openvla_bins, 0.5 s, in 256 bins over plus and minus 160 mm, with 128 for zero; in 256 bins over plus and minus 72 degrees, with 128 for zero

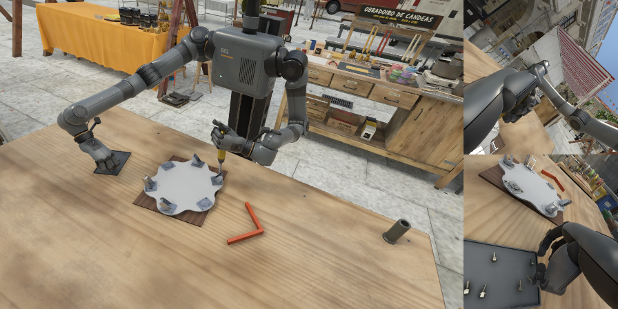R -494 56 898, -9 78 62, 87 37 -33, 3, tips 17 33 108, 25 60 109, 6 44 75, -13 41 66. L -65 -107 844, -63 -63 45, 71 -24 66, 0, tips 70 -93 79, 24 -38 71, 6 -37 70, -13 -33 65. Camera 690, 11 -77 -63

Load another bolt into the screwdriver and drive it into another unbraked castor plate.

128 128 128 128 128 128 6 128 128 128 128 128 128 128 128 128 128 128 128 128 129 129 128 128 128 0 128 128 128 128 128 128 128 128 128 128 128 128
